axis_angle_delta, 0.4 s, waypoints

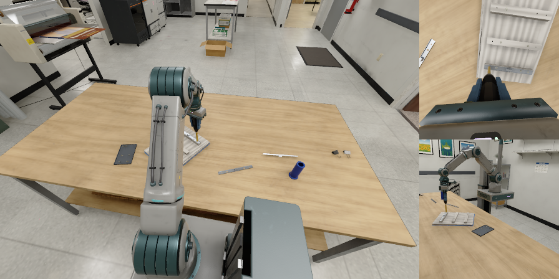R 133 -596 162, -1 1 -100, 94 -34 -1, 30. Base. Head -80 47. Camera -63 72 784, 12 -67 -73, -98 -17 0

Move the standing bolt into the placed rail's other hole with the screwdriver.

position: 0.1 0.0 -0.4; rotation: -0.99 -0.11 -0.09 0.1; gripper: 2.0
base: 0.0 0.0 0.0
head: 0.4 0.0
